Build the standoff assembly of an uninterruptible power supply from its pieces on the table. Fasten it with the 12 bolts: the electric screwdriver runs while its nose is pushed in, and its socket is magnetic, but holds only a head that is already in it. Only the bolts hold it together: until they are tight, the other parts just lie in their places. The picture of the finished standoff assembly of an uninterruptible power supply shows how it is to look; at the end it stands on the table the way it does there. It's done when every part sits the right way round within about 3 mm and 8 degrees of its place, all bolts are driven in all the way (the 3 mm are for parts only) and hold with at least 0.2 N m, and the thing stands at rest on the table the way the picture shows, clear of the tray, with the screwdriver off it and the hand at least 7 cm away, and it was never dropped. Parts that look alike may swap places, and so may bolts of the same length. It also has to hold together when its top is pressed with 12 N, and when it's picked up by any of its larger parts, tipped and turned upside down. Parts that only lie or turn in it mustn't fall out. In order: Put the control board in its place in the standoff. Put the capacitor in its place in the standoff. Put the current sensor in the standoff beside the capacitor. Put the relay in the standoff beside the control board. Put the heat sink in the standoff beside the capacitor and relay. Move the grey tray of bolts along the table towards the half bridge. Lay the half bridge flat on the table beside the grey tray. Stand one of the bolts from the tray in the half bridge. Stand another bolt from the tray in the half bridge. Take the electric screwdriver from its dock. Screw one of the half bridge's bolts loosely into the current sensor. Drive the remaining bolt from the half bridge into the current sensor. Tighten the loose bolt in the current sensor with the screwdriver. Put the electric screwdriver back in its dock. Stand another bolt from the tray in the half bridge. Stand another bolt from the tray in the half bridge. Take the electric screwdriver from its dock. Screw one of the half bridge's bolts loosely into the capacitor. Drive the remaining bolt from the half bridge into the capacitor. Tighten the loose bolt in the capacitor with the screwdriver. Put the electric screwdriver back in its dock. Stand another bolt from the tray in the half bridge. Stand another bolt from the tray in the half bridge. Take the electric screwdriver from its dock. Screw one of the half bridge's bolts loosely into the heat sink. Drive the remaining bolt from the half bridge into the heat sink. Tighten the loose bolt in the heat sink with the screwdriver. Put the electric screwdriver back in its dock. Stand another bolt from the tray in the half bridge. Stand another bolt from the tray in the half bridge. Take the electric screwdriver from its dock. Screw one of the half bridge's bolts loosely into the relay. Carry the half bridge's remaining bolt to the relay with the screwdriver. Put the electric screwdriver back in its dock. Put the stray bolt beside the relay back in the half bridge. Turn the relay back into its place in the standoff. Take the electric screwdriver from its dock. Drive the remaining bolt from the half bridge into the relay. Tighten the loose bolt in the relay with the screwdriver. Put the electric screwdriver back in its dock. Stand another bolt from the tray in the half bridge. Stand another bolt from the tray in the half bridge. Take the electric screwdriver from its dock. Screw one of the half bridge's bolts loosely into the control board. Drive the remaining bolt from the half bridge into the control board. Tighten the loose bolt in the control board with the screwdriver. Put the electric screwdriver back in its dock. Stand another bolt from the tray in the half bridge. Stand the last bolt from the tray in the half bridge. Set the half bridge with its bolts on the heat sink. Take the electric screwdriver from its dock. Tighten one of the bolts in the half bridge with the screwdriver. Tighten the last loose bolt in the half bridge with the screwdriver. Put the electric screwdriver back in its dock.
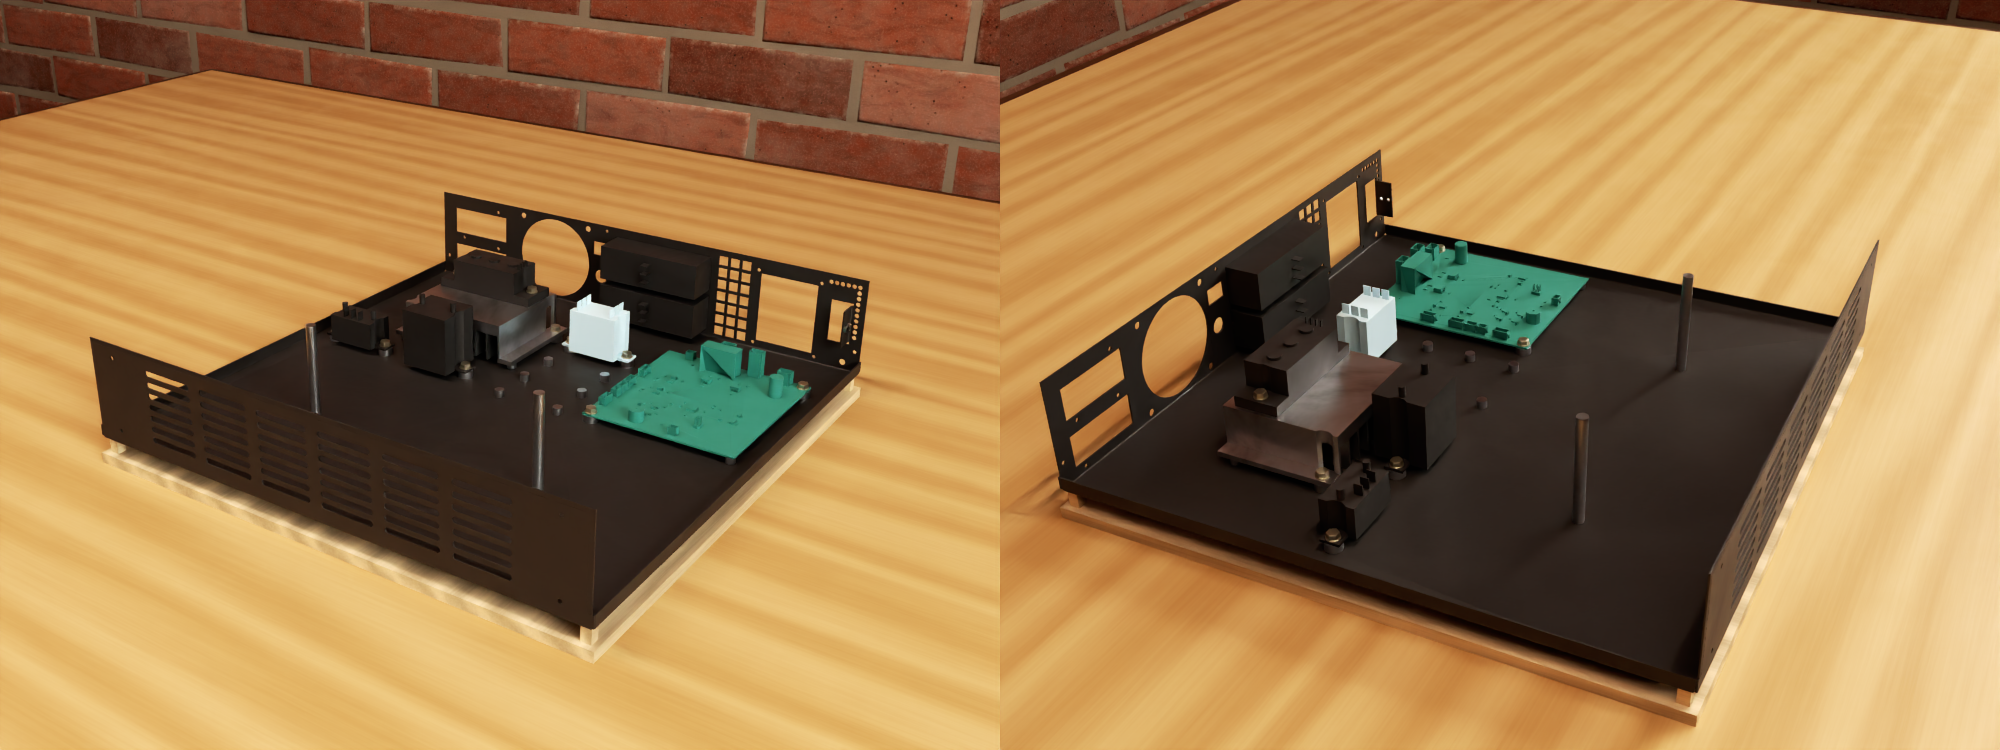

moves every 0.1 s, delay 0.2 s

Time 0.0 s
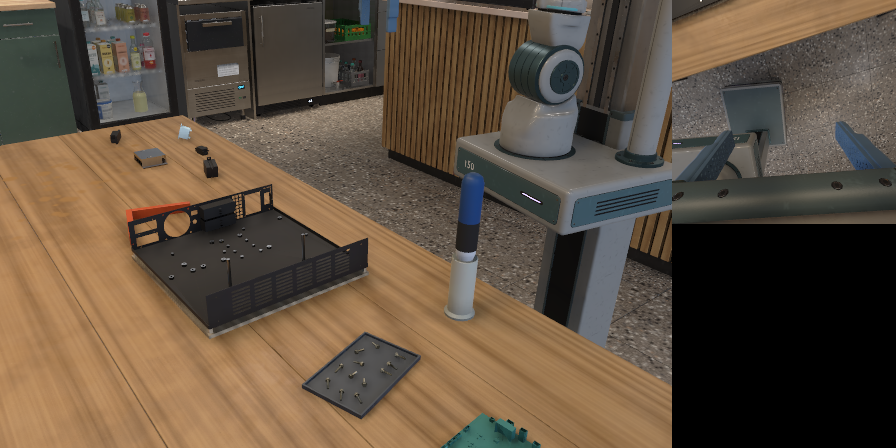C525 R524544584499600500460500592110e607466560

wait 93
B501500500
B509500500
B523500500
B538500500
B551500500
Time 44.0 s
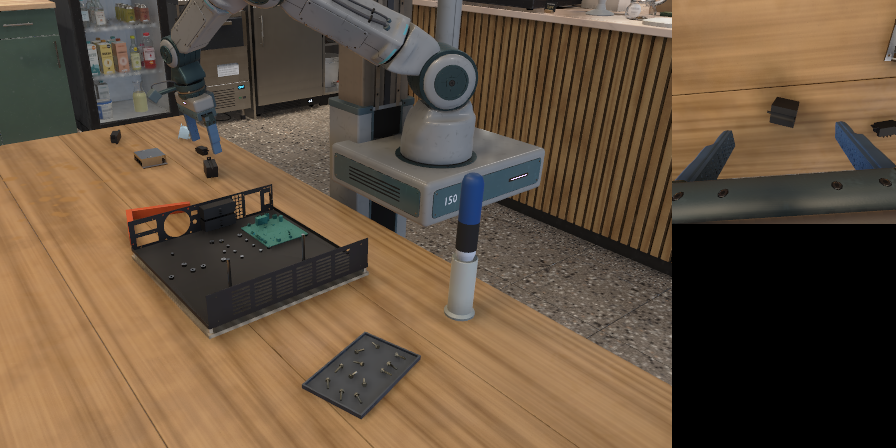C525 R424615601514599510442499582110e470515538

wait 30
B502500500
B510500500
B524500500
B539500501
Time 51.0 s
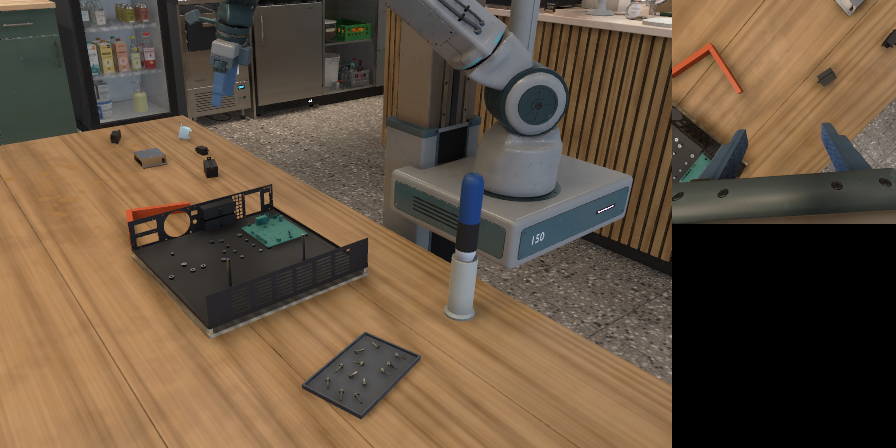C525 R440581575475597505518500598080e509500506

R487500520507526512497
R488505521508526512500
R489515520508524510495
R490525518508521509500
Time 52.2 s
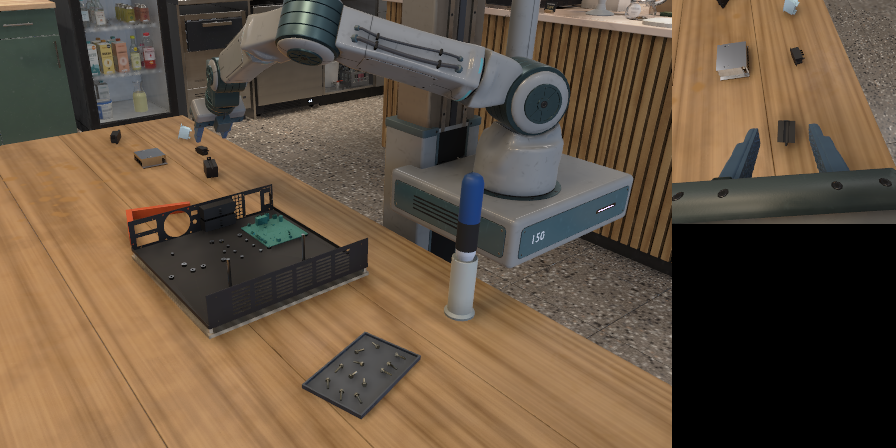C525 R429608596468575558588500548053e491535492

R499513505501502501500
hold
R499501500
hold
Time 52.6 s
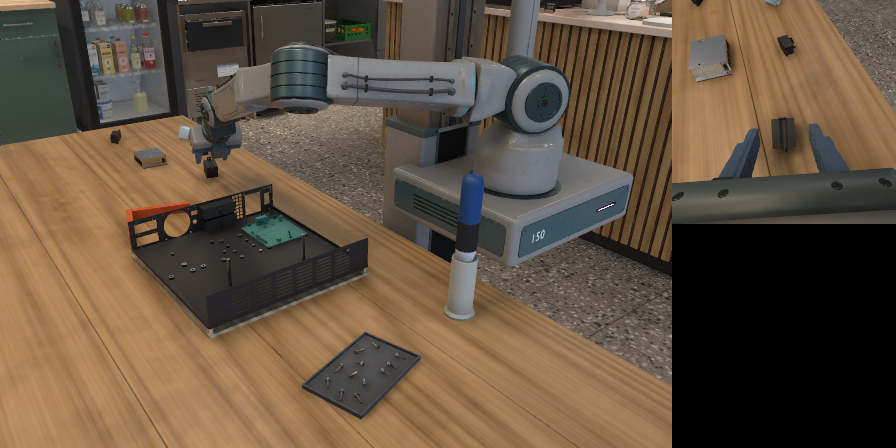C525 R427623599473570566593501537053e488553491

hold
hold
hold
R500500500500500500503
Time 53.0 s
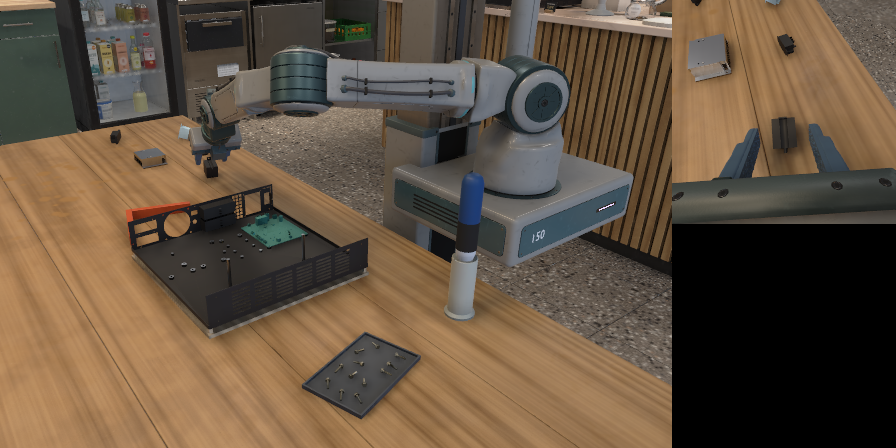C525 R427624599473570566593501537053e488553491

R500502500
R499504501500500500492
R499508503
R498511505500500500490
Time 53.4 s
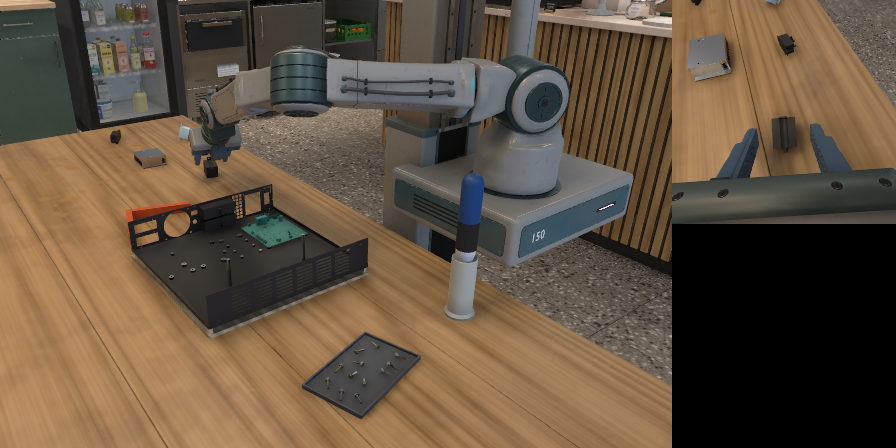C525 R427624599473570566593501537056e488553491

R498513505
R498511504
R500509503
R500506501
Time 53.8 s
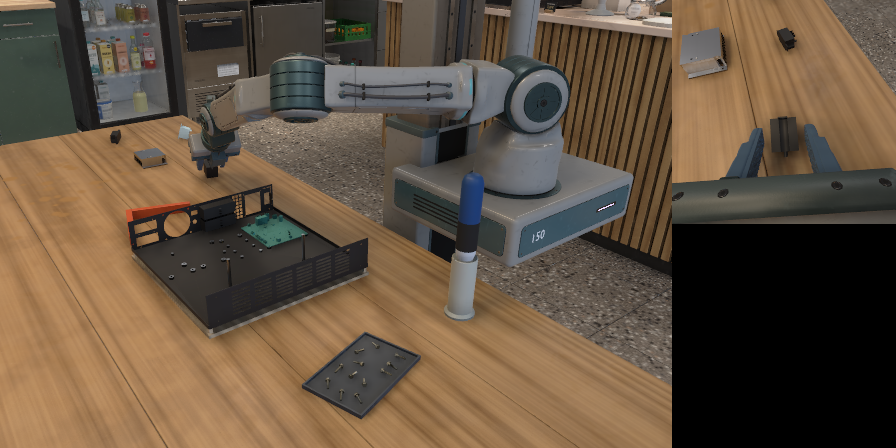C525 R426628601473570566593500537044e487556493

R500503500
hold
hold
hold
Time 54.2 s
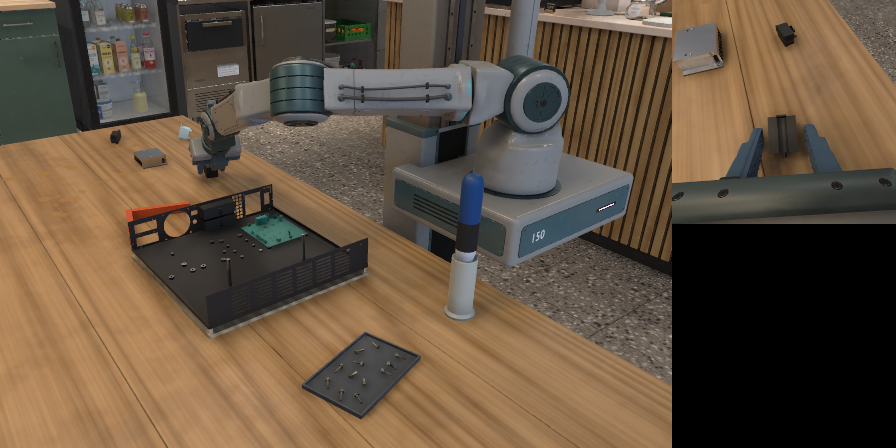C525 R426631602473570566593501537044e487558494

R500500500500500500460
R500500500500500500460
R500500500500500500462
hold
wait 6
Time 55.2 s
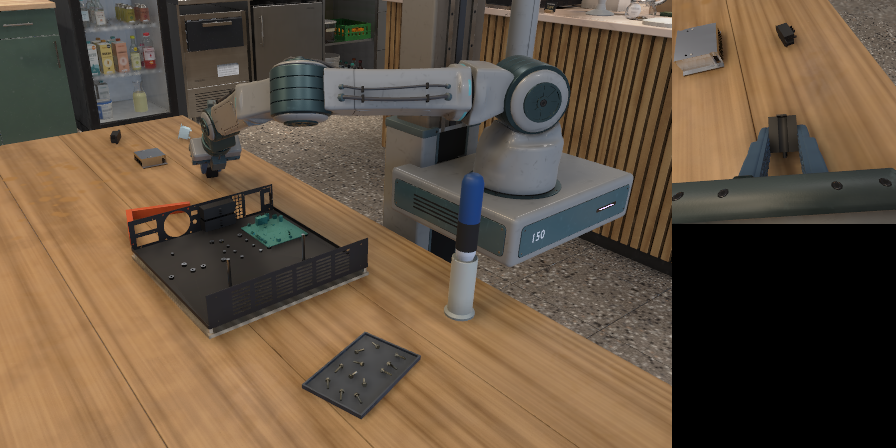C525 R426631602473570566593501537027e487558494

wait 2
R500500500
R500495500
R500489501
R500484501
R501485500
R500489499
hold
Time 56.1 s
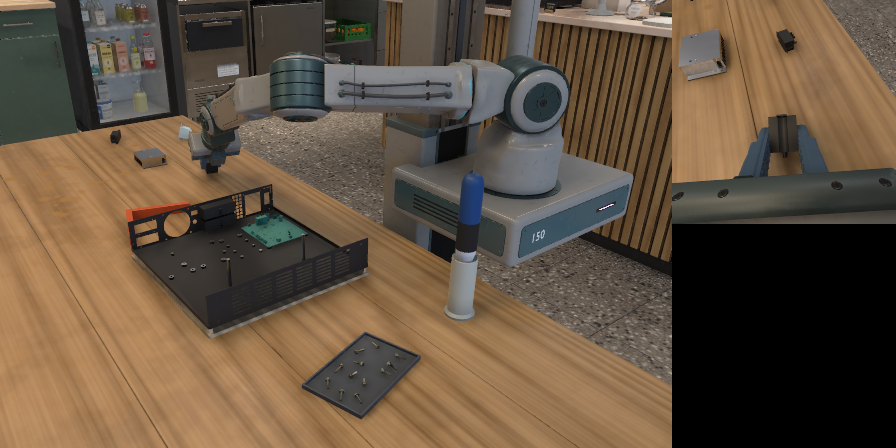C525 R426627602473570566593501537027e487556494

R501499501
hold
hold
Re500494503
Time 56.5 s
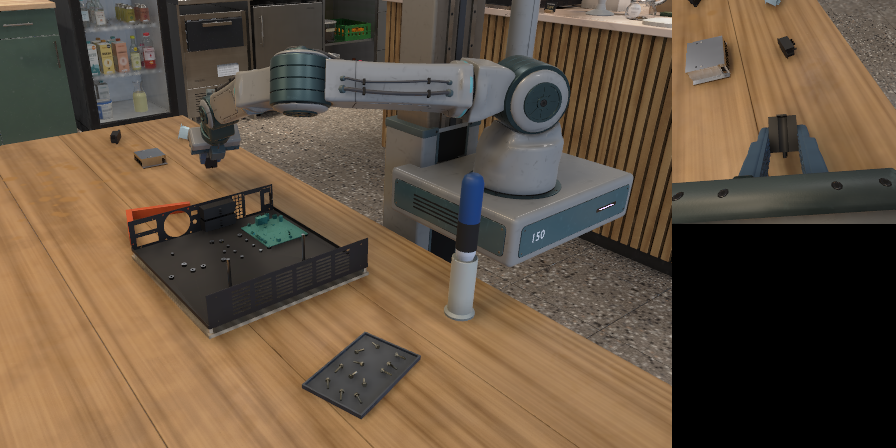C525 R426625602473570566593501537027e487554494

Re501484508
Re502477513
Re503477514
Re503479514
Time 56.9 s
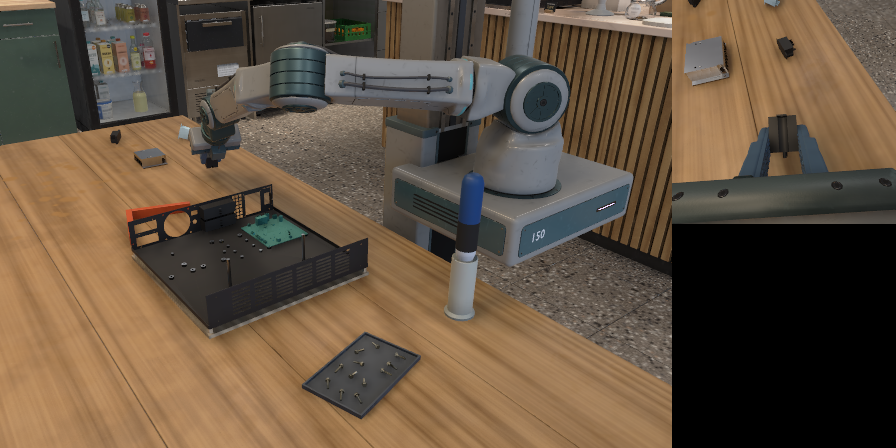C525 R426625602473570566593500537027e487551495

Re503482513
Re502485512
Re502487511
Re503488511
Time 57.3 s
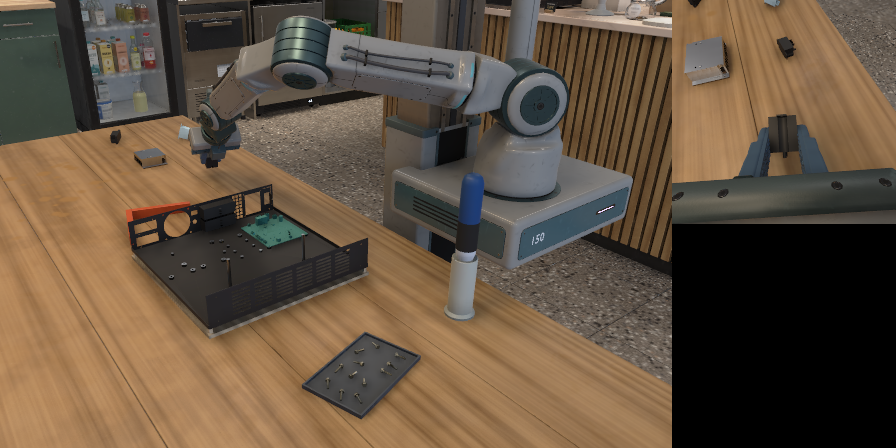C525 R426625602473570566593501537027e489543501

Re503489511
Re503490510
Re503490510
Re503492510
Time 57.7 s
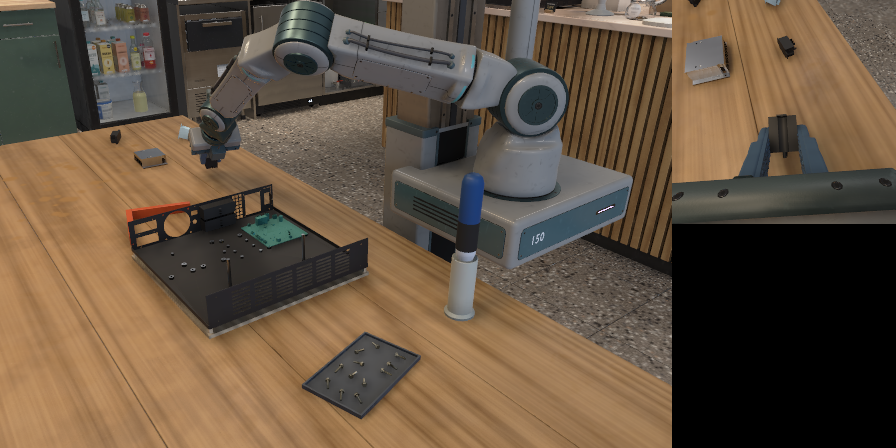C525 R426625602473570566593501537027e490538505

Re503491510
Re503492510
Re503492511
Re504492512
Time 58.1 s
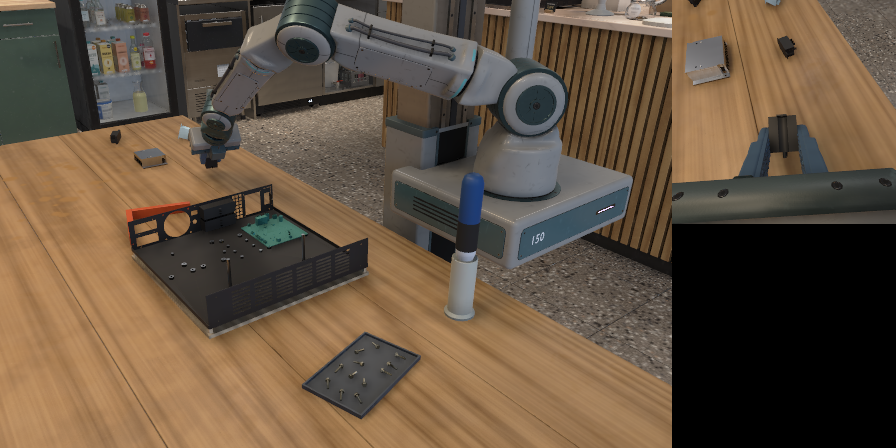C525 R426625602473570566593501537027e491534509

Re504491513
Re504492514
Re505491514
Re506492516
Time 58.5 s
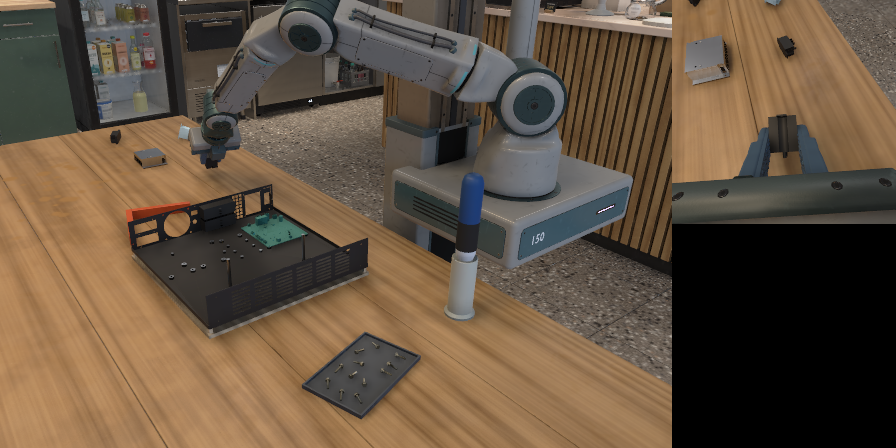C525 R426625602473570566593501537027e492531514

R500500500e505493515
hold
hold
hold
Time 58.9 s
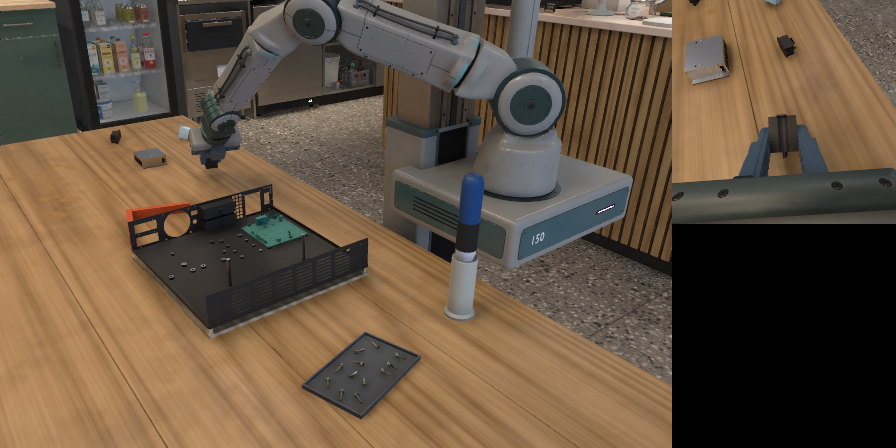C525 R426625602473570566593501537027e494528520

hold
hold
hold
Re498503492
Re495507486
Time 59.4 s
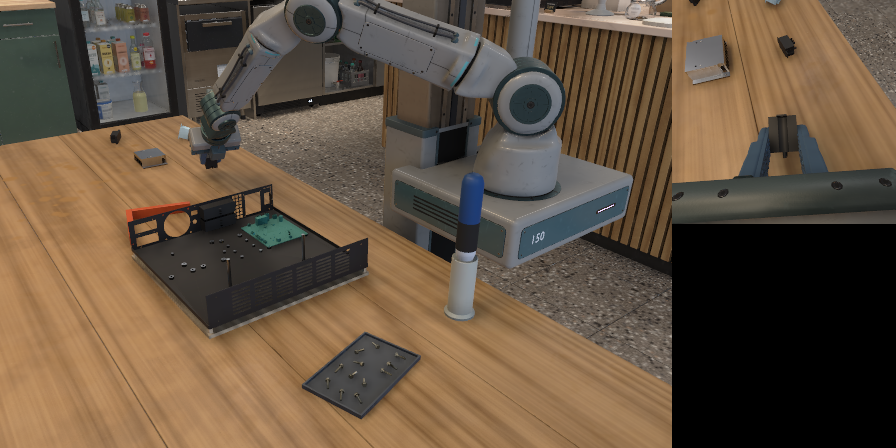C525 R426625602473570566593501537027e494527520

Re495508484
Re495507486
Re496508487
Re496508488
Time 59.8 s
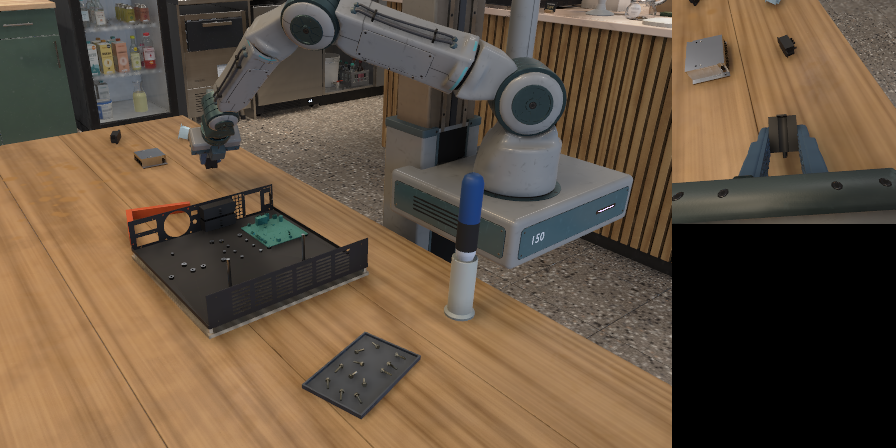C525 R426625602473570566593501537027e493529516

Re497508489
Re497507489
Re497508490
Re497507490
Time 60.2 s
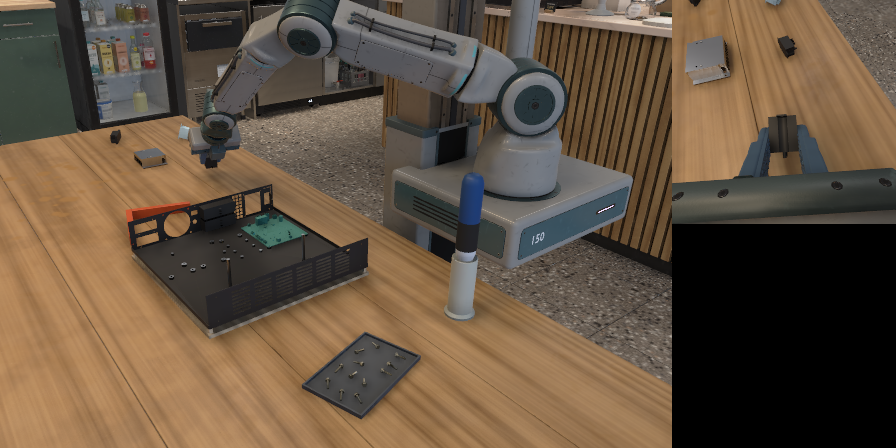C525 R426625602473570566593501537027e492532511

Re497508490
R501498497499501500500
R503494490497503499500
R506484480492506497500
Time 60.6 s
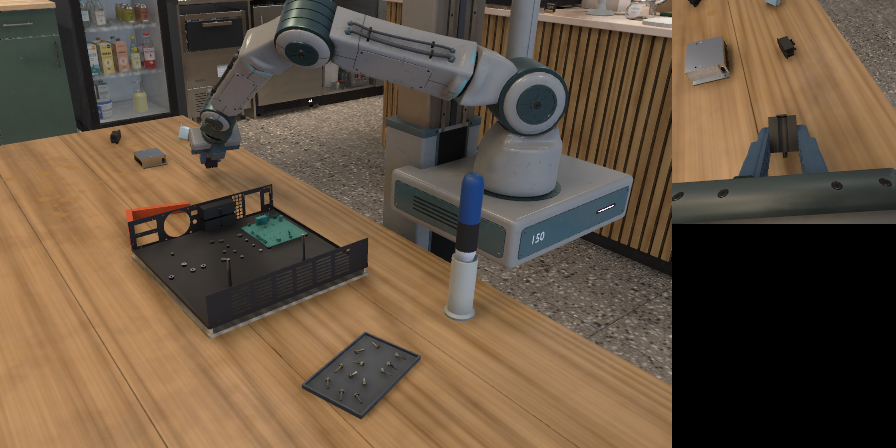C525 R426625602473570566593501537027e490535508

R509476468487510495500
R511470459482513495500e513465494
R513469453480515495500
R514472449478516496500
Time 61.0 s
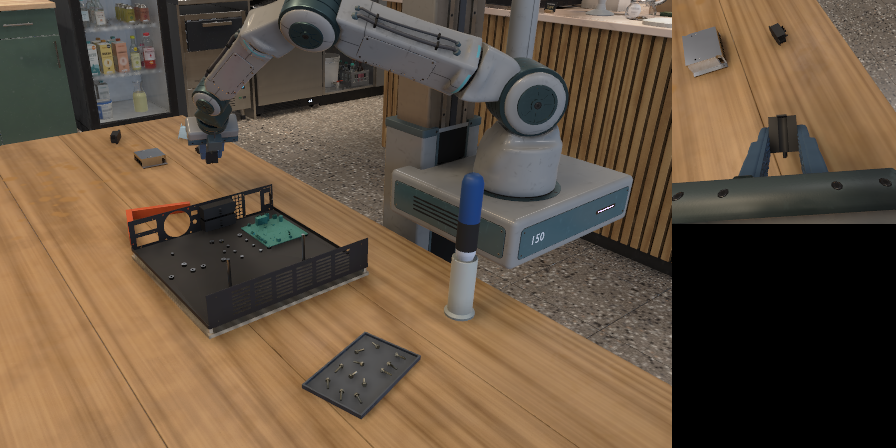C525 R429618592482579559596501528027e493528505

R514479446477517497500
R514487443476517498500
R514494441475518499500
R513498439474519501500
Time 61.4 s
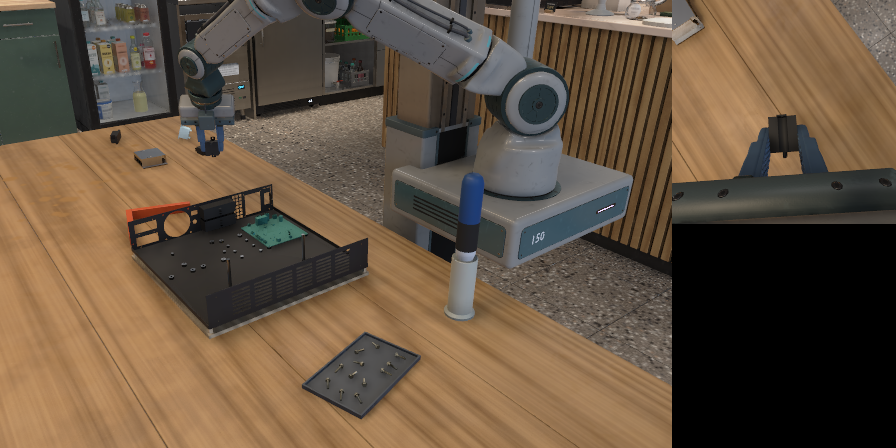C525 R434608571497594534600502505027e498516503

R512500439474519502500
R512500439474519504500
R512499439475519506500
R511498439475519508500e522474510
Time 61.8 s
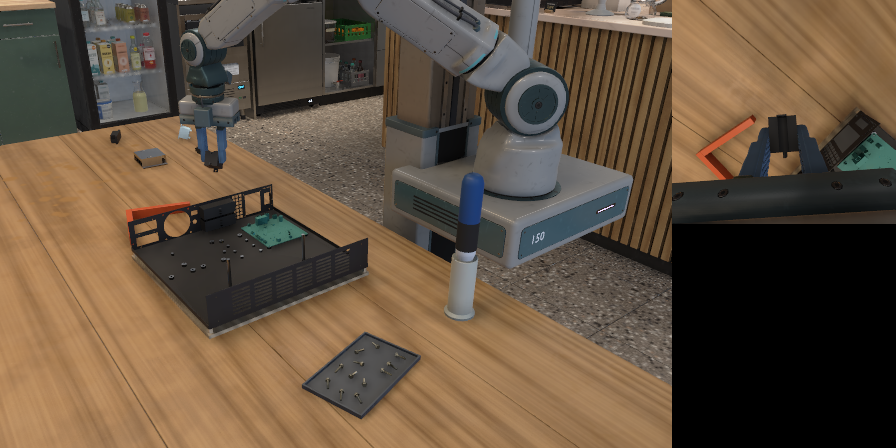C525 R439607550499600505598501483027e503507504

R510498438475518509500
R509500440476518511500
R508503442477518512500
R508507446479518513500
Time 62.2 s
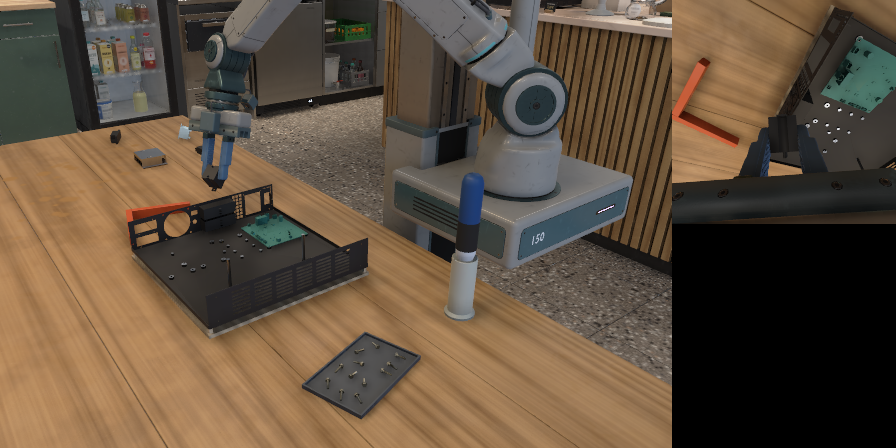C525 R444607522484593469589501455027e511498507

R506511450481517514500e506495512
R505515452483516514500
R504519454485515514500
R504521458486515513500
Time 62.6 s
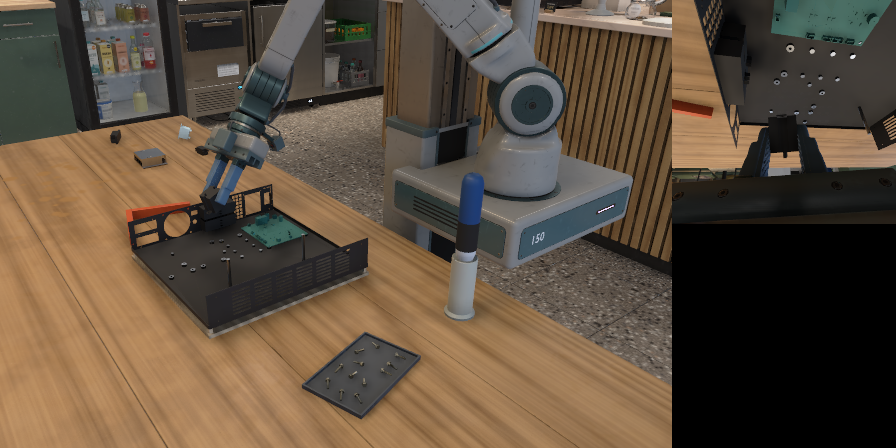C525 R446610501458576451576500435027e517492512

R504523466489513512500
R504523474492509510500
R502519486496505506500
R501514496
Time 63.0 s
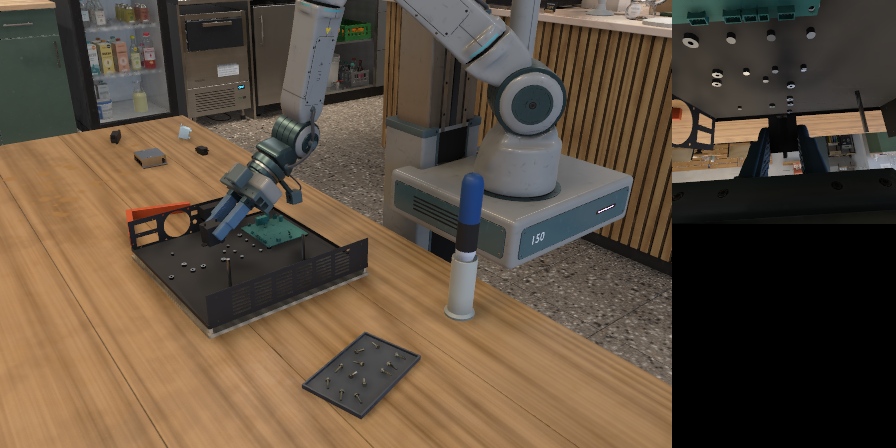C525 R448619485437558449562500422027e510499511

R500507500
hold
R500500500
hold
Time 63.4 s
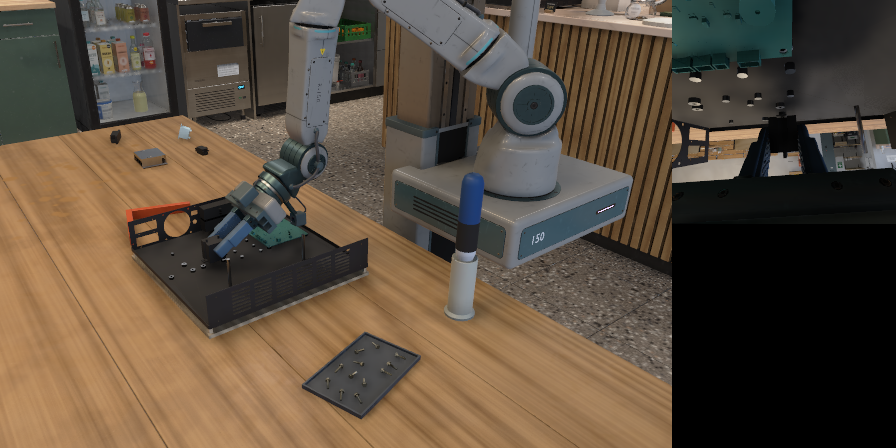C525 R448624482433555450560500420027e505506508

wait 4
R500500500
R499501500
R499503500
R498505500500501499500
R499504500
R500503500
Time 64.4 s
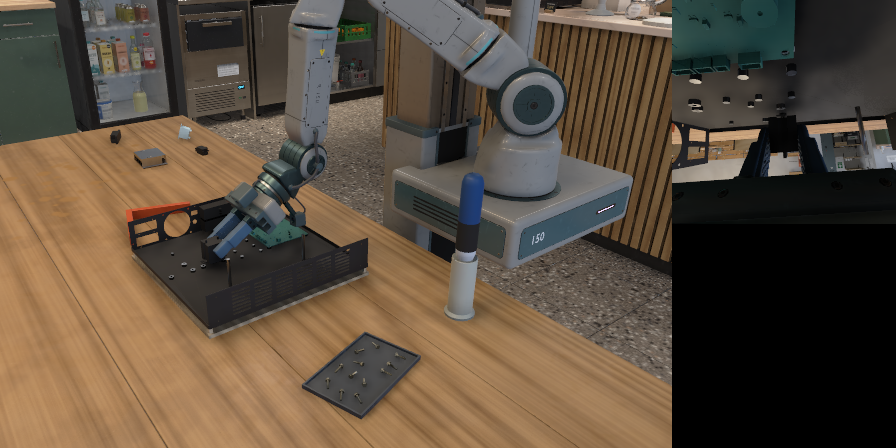C525 R448624482433555450560500420027e504506508

R501502500
hold
R500501500
hold
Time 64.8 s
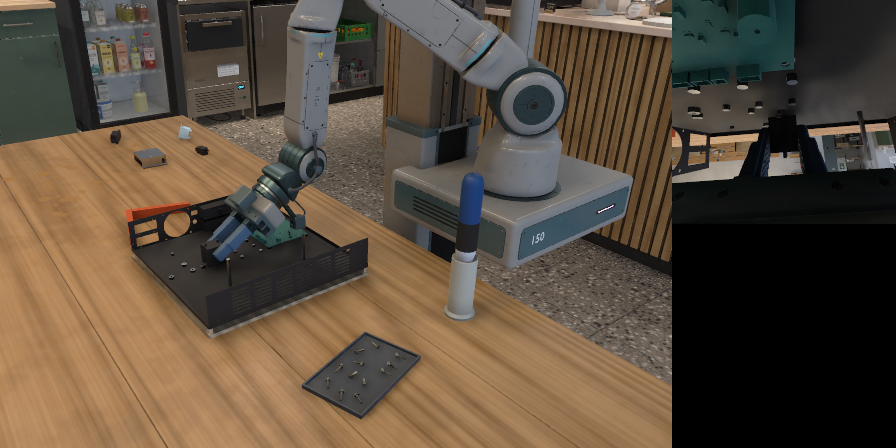C525 R448626482433556450559499419027e504507508

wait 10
R500500500
R500500500501500500514
R500500500501500500506
hold
hold
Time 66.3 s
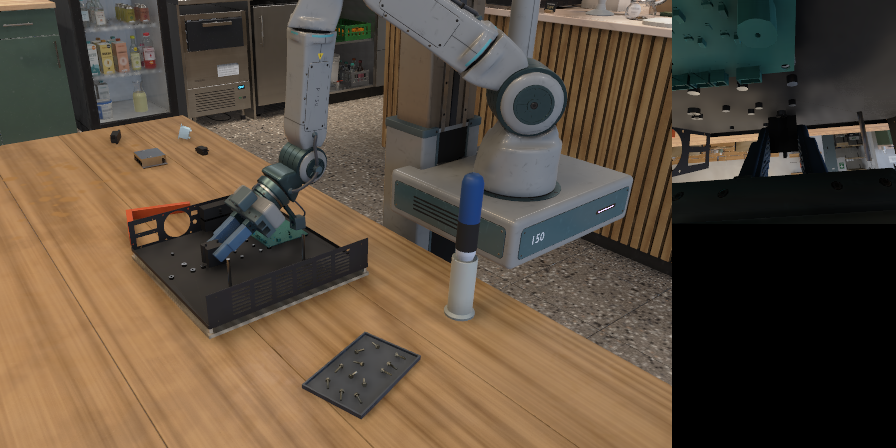C525 R448626482433555450559500419029e504507508

hold
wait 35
R500498500
R500492500
R500484500
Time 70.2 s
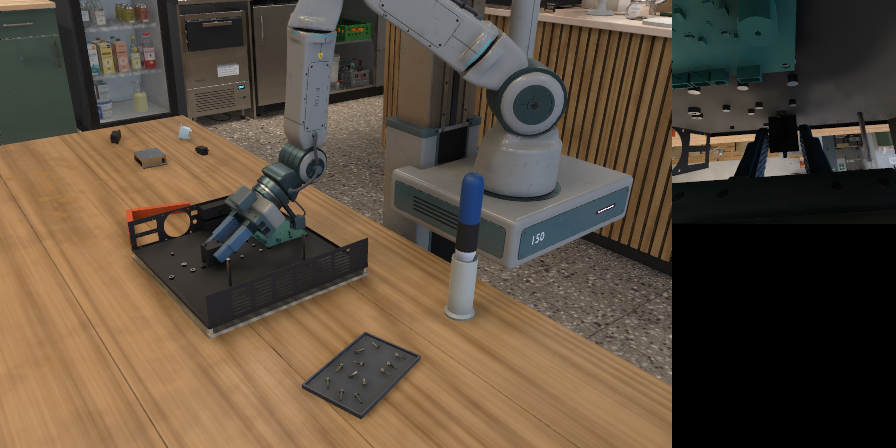C525 R448626482433556451559500419033e504507508

R500473500
R500466500
R500464500
R501470500e522477504
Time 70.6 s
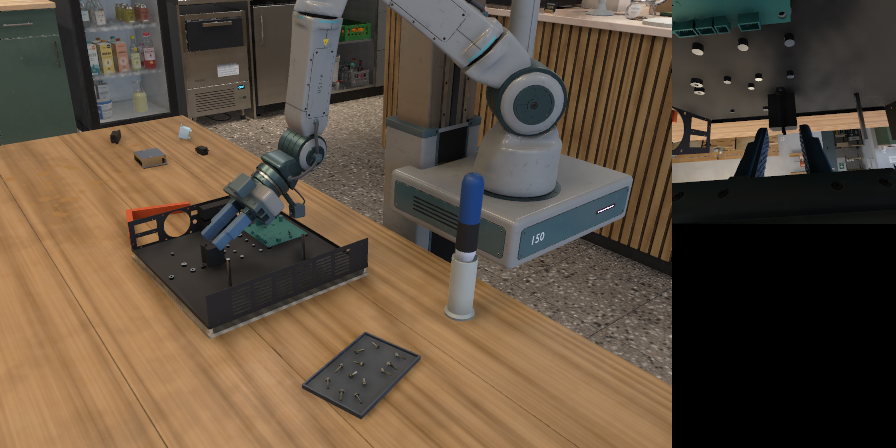C525 R448618482433556451559500419033e507502508

R500483500
hold
hold
hold
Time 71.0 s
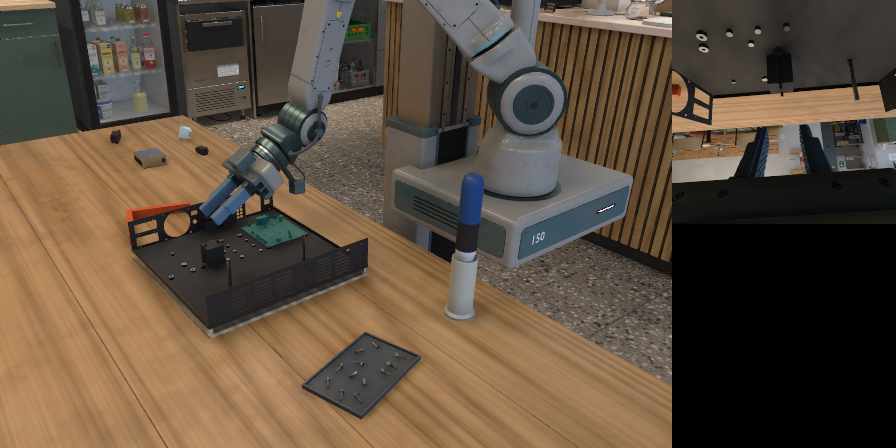C525 R448608483433556451559500419033e516493508

hold
B494500500
B481500500
R500500501 B465500501
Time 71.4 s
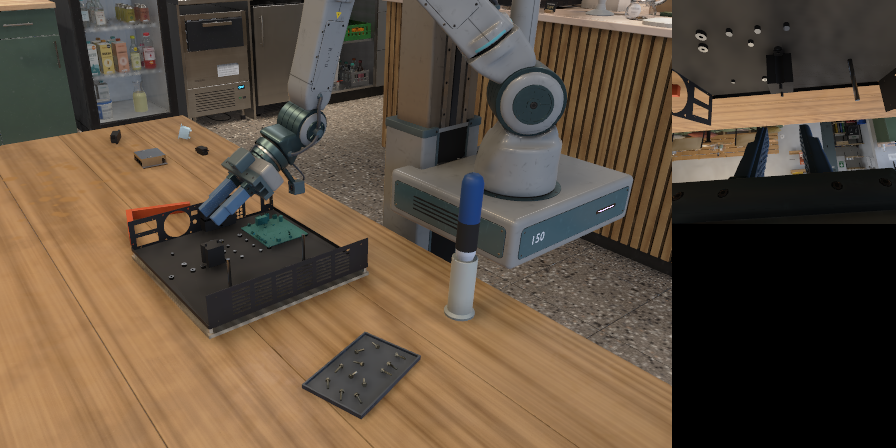C525 R448608483433556451559500419033e516493508

B452500501
B443500501
B439500500
B440500501
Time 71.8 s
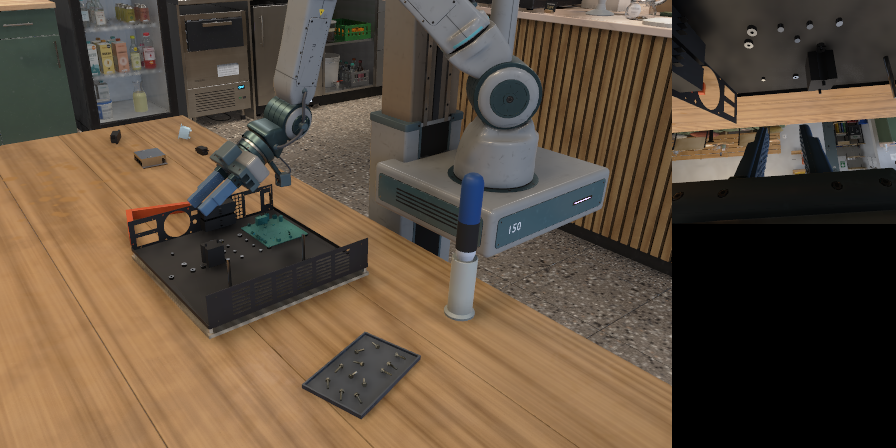C525 R439608494433556451559500420033e509493518

B447500501
B458500501
B473500500
hold
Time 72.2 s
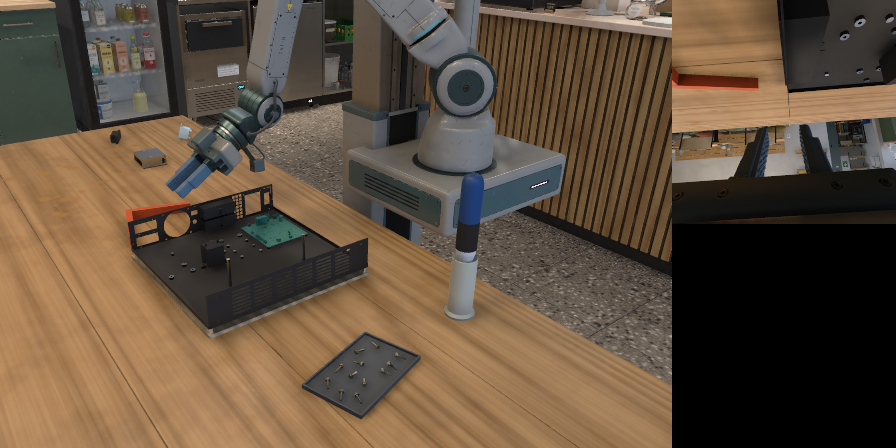C525 R425608513433556450560500420033e495493537

R501500501 B498500495
R499500505500501500500 B499500486
R496500513500503500500 B496500474
R495500520500504500500 B494500464
